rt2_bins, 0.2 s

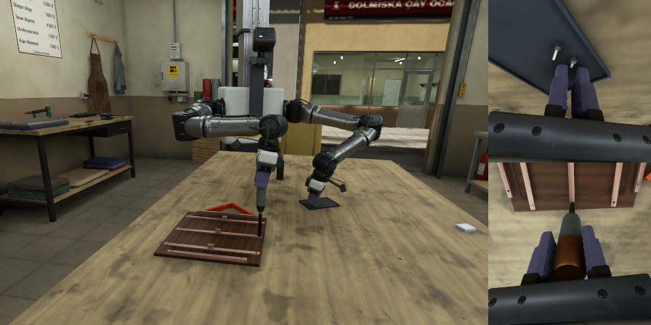R 621 -140 963, -5 -17 -98, -96 27 1, 30. L 405 170 785, -13 -16 -98, 73 -68 1, 10. Base. Camera 1402 -413 1235, -93 26 -25, 26 96 2

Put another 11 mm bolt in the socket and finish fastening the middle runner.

0 128 128 128 128 128 128 255 128 128 126 128 128 130 229 128 128 128
